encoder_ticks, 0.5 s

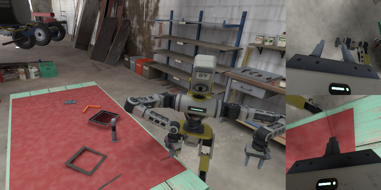R joints 103 37 -113 130 -92 72 -46, 311 -110 72, 0 0 -100, 68 73 0, 0. L joints 84 89 -80 132 -88 93 42, 300 340 132, 0 0 -100, 0 -100 0, 56. Torso joints 329. Base. Camera 1256 -15 894, -87 -27 -40, -31 95 3
3216,2468,765,3523,1004,2863,1522,0,3001,3063,1142,3546,1052,3107,2531,56,329,0,0,2048

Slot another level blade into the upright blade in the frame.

3237,2562,754,3410,1052,2882,1306,0,2999,3063,1140,3546,1050,3104,2531,56,331,0,0,2048
